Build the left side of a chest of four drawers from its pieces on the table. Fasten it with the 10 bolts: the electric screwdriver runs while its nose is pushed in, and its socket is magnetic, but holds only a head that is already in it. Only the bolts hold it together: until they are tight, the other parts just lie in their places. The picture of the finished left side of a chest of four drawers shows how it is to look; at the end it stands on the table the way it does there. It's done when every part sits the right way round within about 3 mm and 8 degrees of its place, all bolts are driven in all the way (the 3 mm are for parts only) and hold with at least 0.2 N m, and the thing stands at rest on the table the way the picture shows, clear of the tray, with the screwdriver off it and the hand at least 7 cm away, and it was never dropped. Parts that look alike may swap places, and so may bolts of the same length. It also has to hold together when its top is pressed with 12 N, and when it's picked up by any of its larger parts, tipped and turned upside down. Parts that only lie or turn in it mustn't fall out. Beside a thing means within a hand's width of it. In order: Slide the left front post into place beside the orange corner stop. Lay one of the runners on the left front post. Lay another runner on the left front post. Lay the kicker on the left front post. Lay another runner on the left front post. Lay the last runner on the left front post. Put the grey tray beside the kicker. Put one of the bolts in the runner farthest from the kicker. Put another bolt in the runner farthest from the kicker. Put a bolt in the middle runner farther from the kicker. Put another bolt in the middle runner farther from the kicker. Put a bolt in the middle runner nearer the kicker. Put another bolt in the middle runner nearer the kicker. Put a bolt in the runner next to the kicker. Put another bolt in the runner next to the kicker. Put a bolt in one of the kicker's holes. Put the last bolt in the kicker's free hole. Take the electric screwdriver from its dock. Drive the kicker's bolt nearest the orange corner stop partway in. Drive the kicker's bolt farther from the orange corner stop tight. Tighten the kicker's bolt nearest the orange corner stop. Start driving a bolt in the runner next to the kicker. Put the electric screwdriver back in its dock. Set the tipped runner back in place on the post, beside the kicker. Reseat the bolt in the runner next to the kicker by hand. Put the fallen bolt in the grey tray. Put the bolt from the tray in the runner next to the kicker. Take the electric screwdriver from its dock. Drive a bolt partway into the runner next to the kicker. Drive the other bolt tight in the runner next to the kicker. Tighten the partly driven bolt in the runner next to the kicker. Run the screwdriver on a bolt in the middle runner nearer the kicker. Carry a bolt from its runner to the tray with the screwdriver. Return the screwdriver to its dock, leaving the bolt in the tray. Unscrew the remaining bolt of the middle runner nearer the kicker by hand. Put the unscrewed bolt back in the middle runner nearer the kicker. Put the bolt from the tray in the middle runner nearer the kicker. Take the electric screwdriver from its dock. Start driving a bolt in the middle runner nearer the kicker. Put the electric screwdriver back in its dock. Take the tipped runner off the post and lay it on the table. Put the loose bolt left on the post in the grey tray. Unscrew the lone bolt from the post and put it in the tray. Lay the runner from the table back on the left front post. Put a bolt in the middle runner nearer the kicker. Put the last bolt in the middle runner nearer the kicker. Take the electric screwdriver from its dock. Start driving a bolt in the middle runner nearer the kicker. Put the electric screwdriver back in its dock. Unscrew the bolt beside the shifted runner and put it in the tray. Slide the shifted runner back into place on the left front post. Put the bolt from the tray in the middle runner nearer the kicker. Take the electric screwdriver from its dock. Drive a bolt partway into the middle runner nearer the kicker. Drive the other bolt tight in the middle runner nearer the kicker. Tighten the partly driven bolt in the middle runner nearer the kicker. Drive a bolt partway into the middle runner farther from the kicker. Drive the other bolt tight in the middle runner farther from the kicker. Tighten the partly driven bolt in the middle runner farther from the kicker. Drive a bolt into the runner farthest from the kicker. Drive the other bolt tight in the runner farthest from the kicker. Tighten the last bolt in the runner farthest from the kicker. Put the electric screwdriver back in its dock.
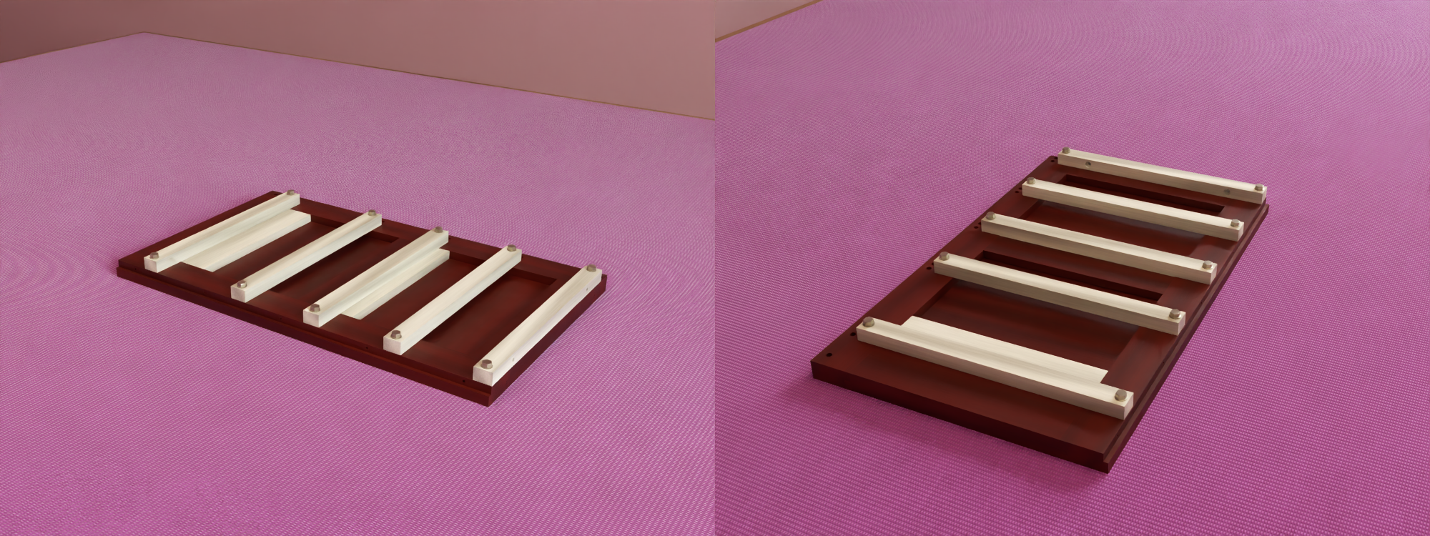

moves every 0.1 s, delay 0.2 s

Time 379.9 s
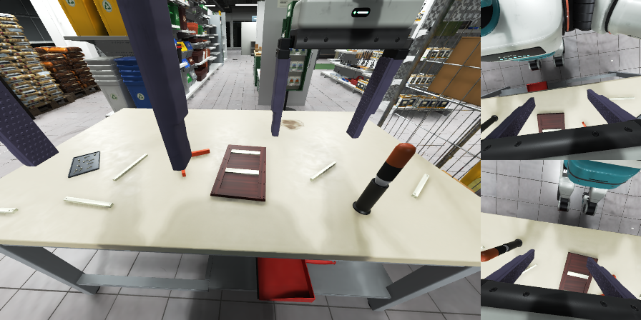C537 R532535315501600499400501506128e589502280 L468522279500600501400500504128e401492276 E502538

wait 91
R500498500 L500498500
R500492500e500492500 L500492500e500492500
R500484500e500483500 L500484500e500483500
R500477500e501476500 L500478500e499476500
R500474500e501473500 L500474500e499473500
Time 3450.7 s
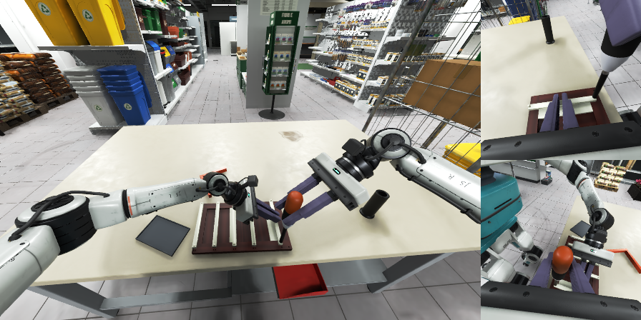C538 R526590309426564480475501597036e624564267 L533625332574568503506498400008e421567290 E496538

R500504500
hold
hold
hold
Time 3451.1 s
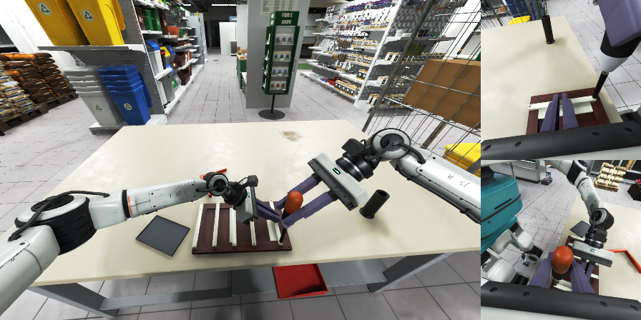C538 R527590309426564480475501597036e624564267 L533625332574568503506498400008e421567290 E496538

hold
R501504500
hold
hold
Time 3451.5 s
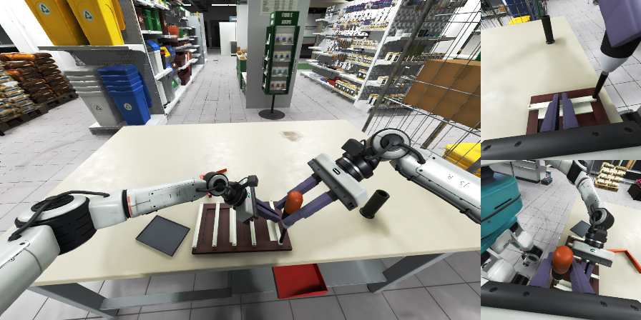C538 R526590309426564480475501597036e624564267 L533625332574568503506498400008e421567290 E496538

R500505500
hold
hold
hold
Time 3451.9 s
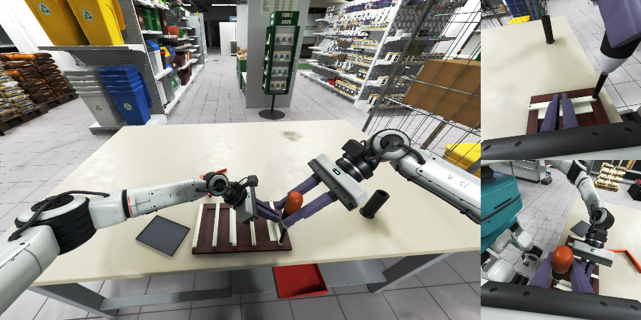C538 R527591309426564480475501597036e625564267 L533625332574568503506498400008e421567290 E496538

hold
hold
hold
hold
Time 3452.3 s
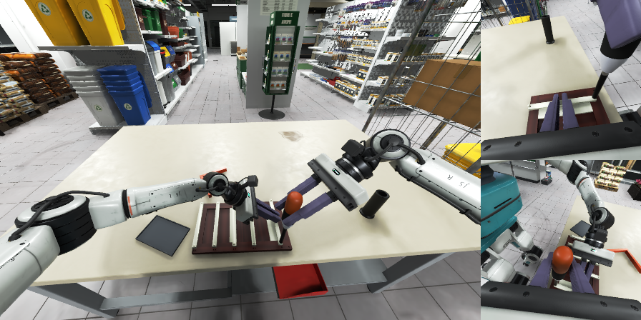C538 R526591309426564480475501597036e624564267 L533625332574568503506498400008e421567290 E496538

hold
hold
hold
hold
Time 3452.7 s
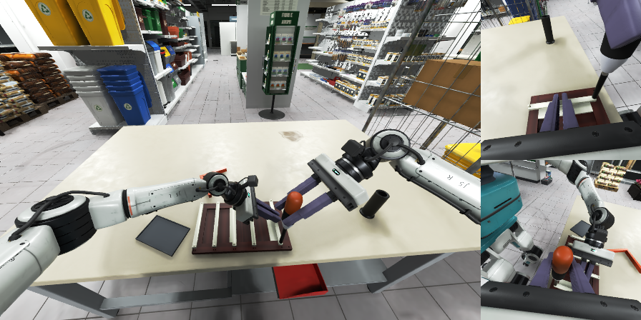C538 R526591309426564480475501597036e624564267 L533625332574568503506498400008e421567290 E496538

hold
hold
hold
hold
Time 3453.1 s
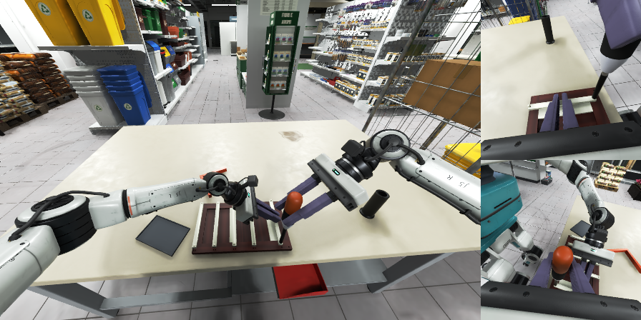C538 R526591309426564480475501597036e624564267 L533625332574568503506498400008e421567290 E496538

hold
hold
hold
R500502501
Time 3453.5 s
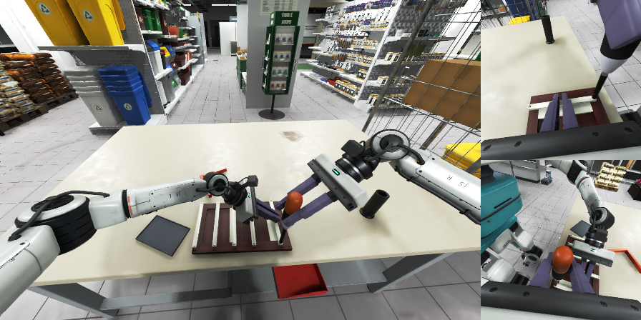C538 R526591309426564480475501597036e624564267 L533625332574568503506498400008e421567290 E496538

R500501500
R500501500
R500501500
hold
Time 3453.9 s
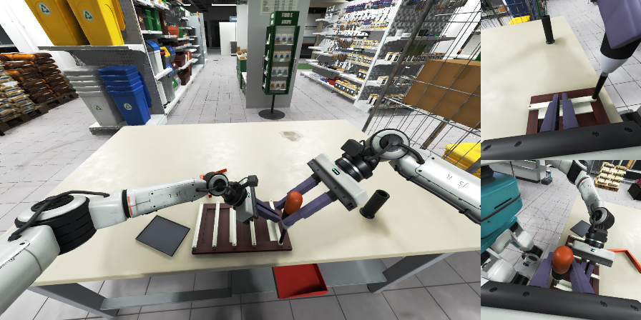C538 R526591309426564480475501597036e624564267 L533625332574568503506498400008e421567290 E496538

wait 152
R500500500 L501502500
R500499500
R501498500
R501497501
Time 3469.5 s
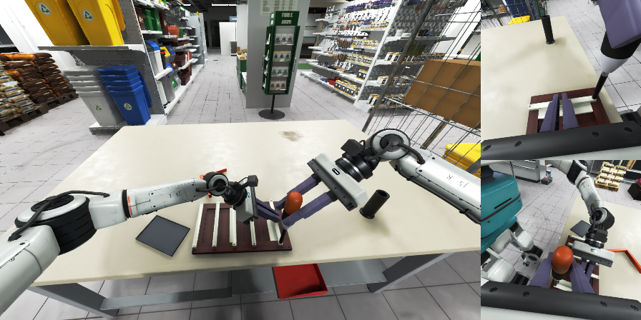C538 R526590309426564480475501597036e624564267 L533625332574568503506498400008e421567290 E496538

R500495500
R500492500
R500491500
R500493500
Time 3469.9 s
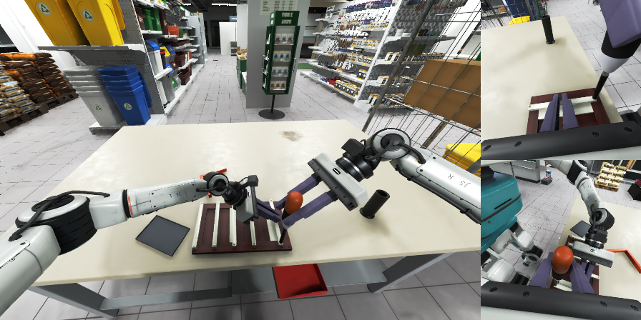C538 R526590308426564480475501597036e624564267 L533625332574568503506498400008e421567289 E496538

R500496500
R500497500 L500501499
hold
hold
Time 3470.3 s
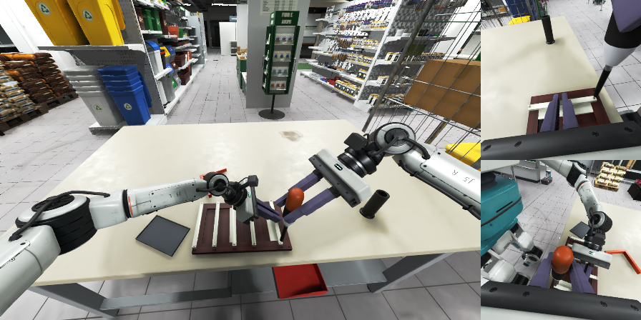C538 R526587308426564480475501597036e624563268 L533625332574568503506498400008e421568290 E496538

hold
hold
hold
hold
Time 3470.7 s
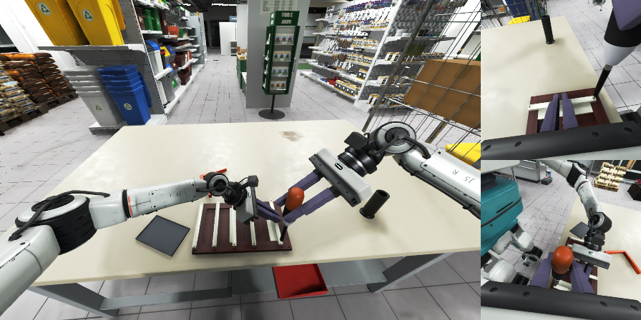C538 R526587308426564480475501597036e624563268 L533625332574568503505498400008e421567289 E496538

hold
hold
hold
hold
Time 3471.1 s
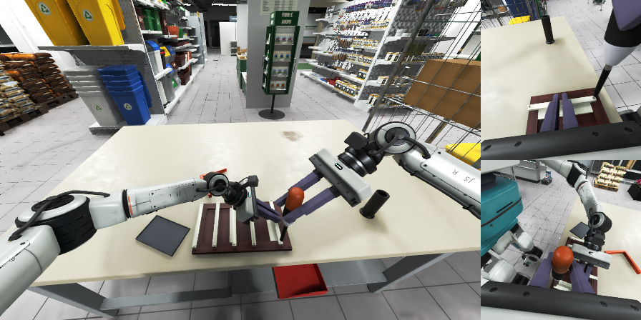C538 R526587308426564480475501597036e624563268 L533625332574568503505498400008e421567290 E496538

R504499506
R508498514
R513496524
R518495534
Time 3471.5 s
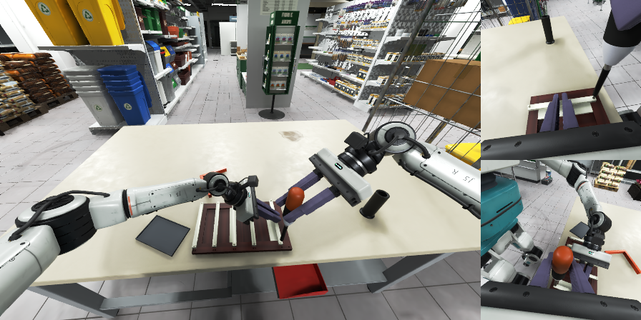C538 R527587309426564480475501597036e624563268 L533625332574568503505498400008e421567290 E496538

R519495540
R515495542e484495523
R501496542
R485497542
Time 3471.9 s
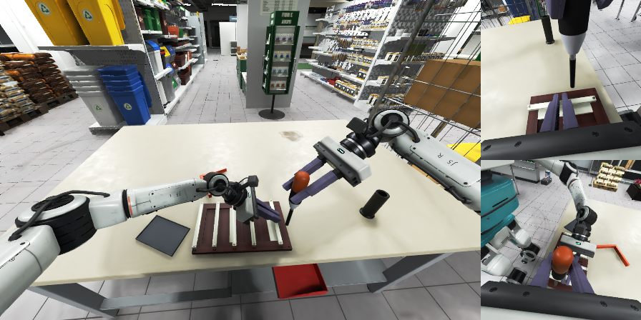C538 R534585323426564480474501597036e620563274 L533625332574568503506498400008e421567290 E496538

R476499540
R475500537
R481503527
R490507514
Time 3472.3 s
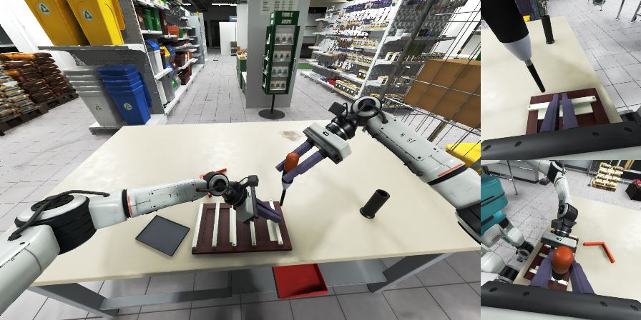C538 R530584341426564479474501597036e607561288 L533625331574568503506498400008e421567290 E496538

R497508505 L500501500
R500505502
R499502500
R499501500
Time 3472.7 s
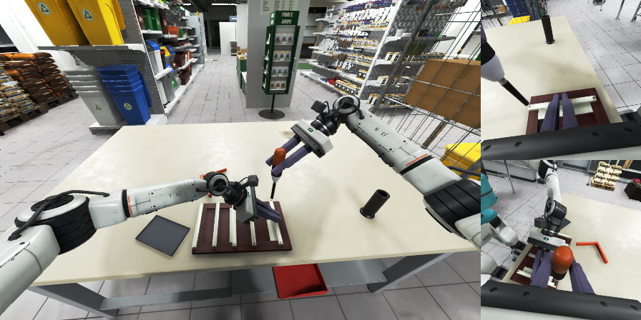C538 R525586348426564480475501597036e600560293 L533625332574568503505498400008e421567289 E496538

R500501500
hold
hold
hold
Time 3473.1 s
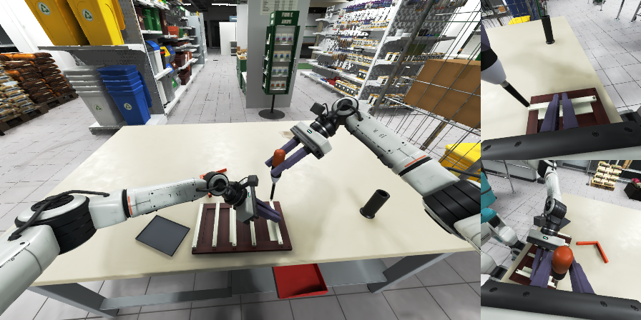C538 R525588348426564480475501597036e599561293 L533625332574568503506498400008e421567290 E496538

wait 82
R500500499
R500501499
R499501500
hold
R500500500
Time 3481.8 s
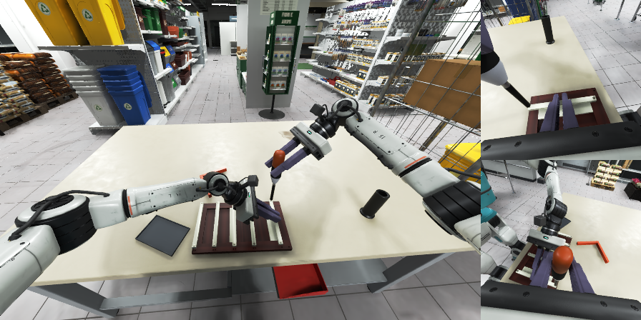C538 R524588348426564480475501597036e600561293 L533625332574568503506498400008e421567290 E496538

R501499499
hold
R501499500
R501500501
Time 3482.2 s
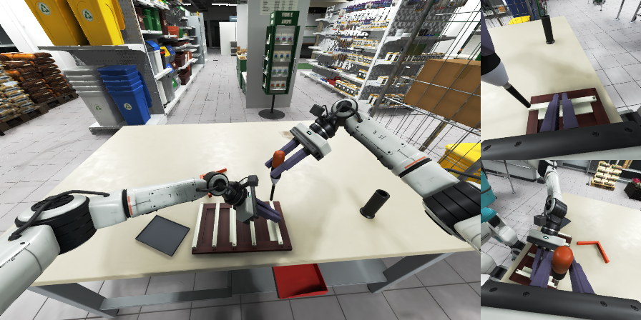C538 R524588348426564480475501597036e600561293 L533625332574568503505498400008e421567289 E496538

hold
R500499501
R500499501
R499499501
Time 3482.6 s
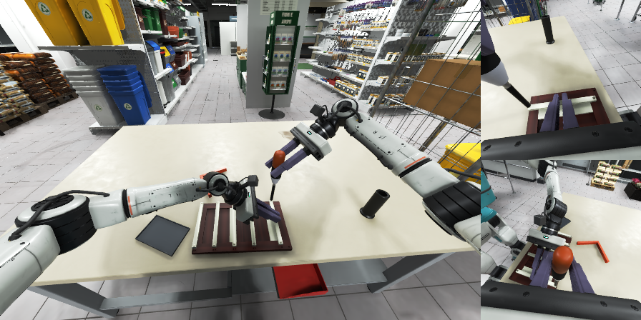C538 R525588348426564480475501597036e600561293 L533625332574568503505498400008e421567290 E496538

hold
R499499499
hold
R500499498
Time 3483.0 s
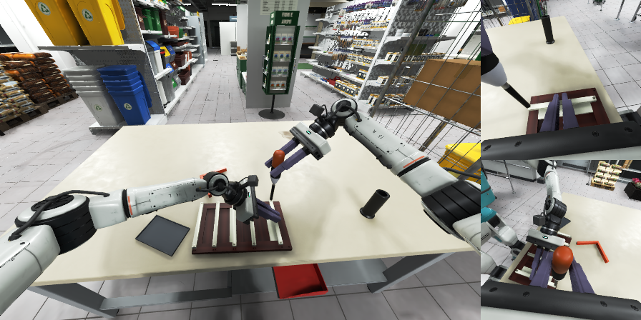C538 R524588349426564480475501597036e599561293 L533625332574568503506498400008e421567290 E496538

R501499499
R502500500
hold
R502499501
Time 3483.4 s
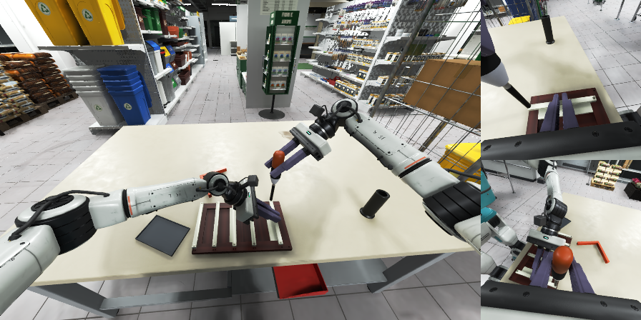C538 R524588348426564480475501597036e600561293 L533625332574568503505498400008e421567290 E496538

R502499502
R500499502
R499500501
R498500500
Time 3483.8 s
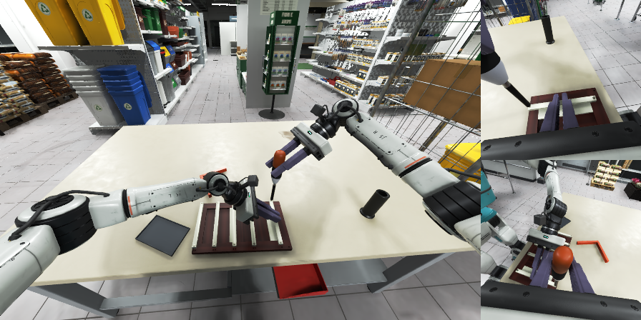C538 R525588349426564480475501597036e600561293 L533625332574568503506498400008e421567290 E496538

hold
R499500499
R499500498
R500500498
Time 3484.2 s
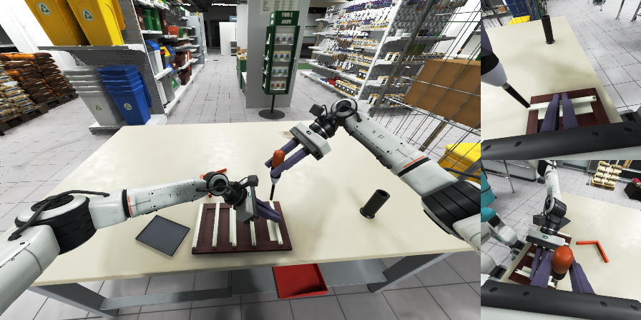C538 R524588349426564480475501597036e599561293 L533625332574568503505498400008e421567290 E496538

hold
R501500500
R501500501
hold
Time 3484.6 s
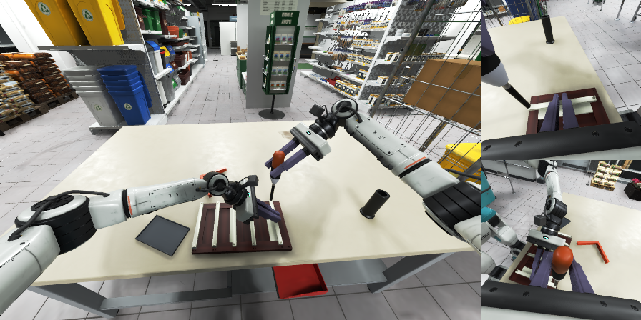C538 R524588348426564480475500597036e600562293 L533625332574568503505498400008e421567290 E496538

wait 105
R501499500
hold
hold
hold
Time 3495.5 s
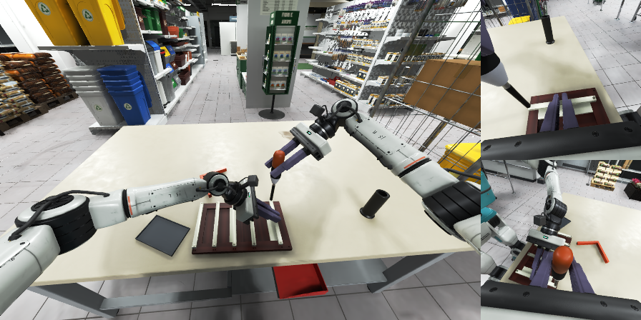C538 R525588348426564480475501597036e600561293 L533625332574568503505498400008e421567290 E496538

hold
hold
hold
hold
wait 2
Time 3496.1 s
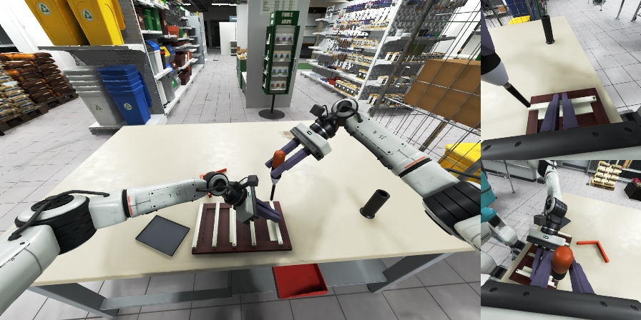C538 R525588348426564480475501597036e600561293 L533625332574568503505498400008e421567290 E496538

R501499500
hold
R501500501
R500500502
R499500501
hold
R499500499
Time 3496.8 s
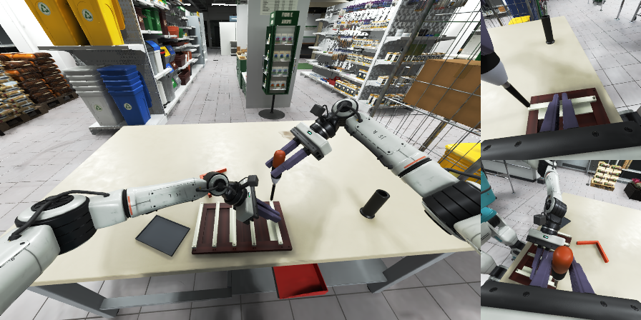C538 R525588349426564480475501597036e599561293 L533625332574568503505498400008e421567290 E496538

R499500499
R500500498
hold
R501500500
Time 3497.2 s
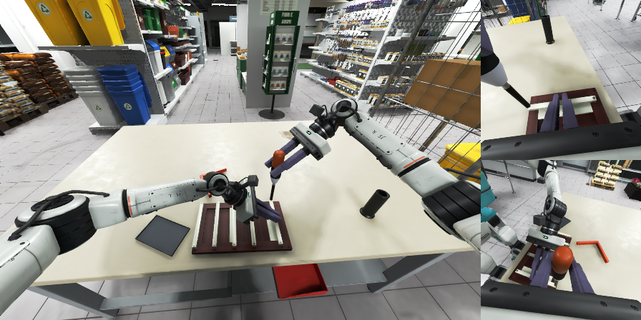C538 R524588348426564480475501597036e599561293 L533625332574568503505498400008e421567290 E496538

R502500501
hold
hold
hold
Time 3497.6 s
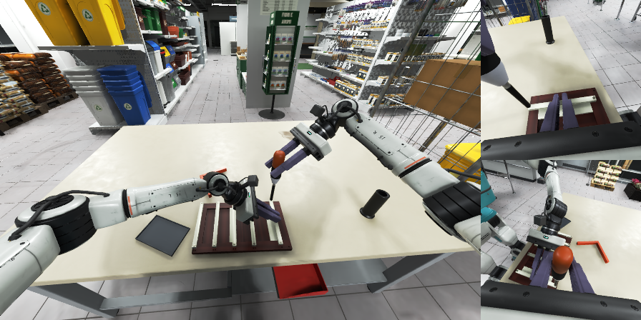C538 R525588348426564480475501597036e600561293 L533625332574568503506498400008e421567290 E496538

R499500500
hold
hold
hold
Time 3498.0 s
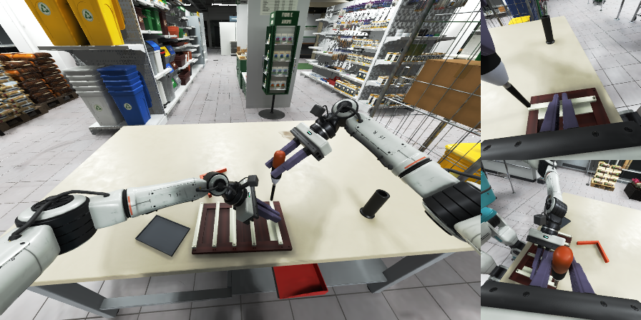C538 R525589348426564480475501597036e600561293 L533625332574568503505498400008e421567290 E496538

hold
hold
hold
hold
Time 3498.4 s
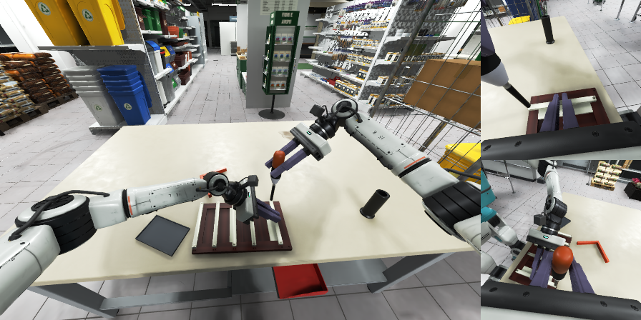C538 R525589348426564480475501597036e600561293 L533625332574568503505498400008e421567290 E496538

hold
hold
hold
hold
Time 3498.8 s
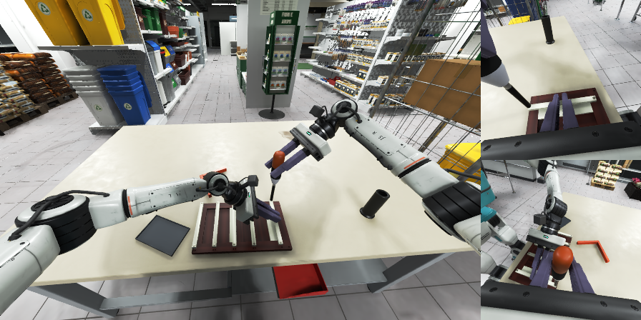C538 R525589348426564480475501597036e599562293 L533625332574568503505498400008e421567289 E496538

hold
hold
hold
hold
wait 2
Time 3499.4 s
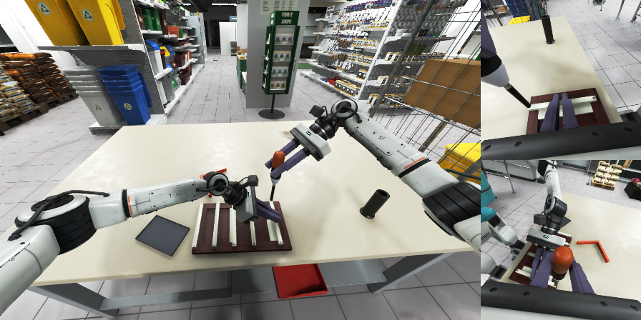C538 R525589348426564480475501597036e599562293 L533625332574568503505498400008e421567289 E496538

hold
hold
hold
hold
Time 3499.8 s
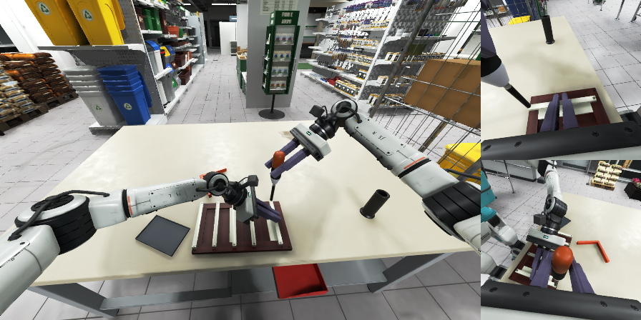C538 R525589348426564480475501597036e599562293 L533625332574568503505498400008e421567289 E496538

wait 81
R501499500
R501500500
R501501500
hold
R500502500
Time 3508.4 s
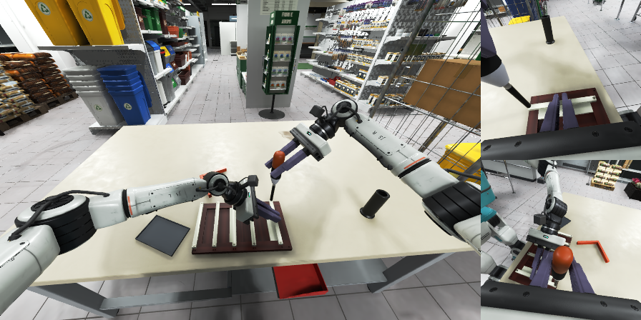C538 R525589348426564480475501597036e600562293 L533625332574568503505498400008e421567289 E496538

R500503501
R500504501
R501504500
R501504500
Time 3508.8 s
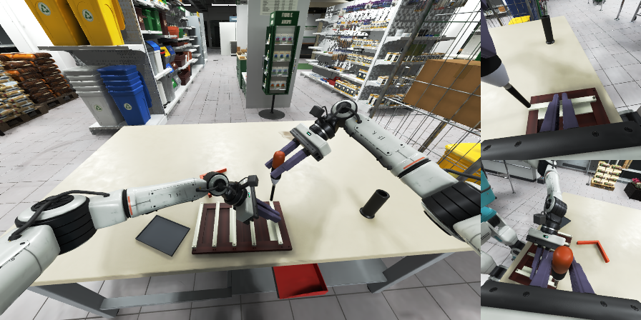C538 R525589349426564480475501597036e599562293 L533625332574568503506498400008e421567290 E496538

hold
R500505500
hold
hold
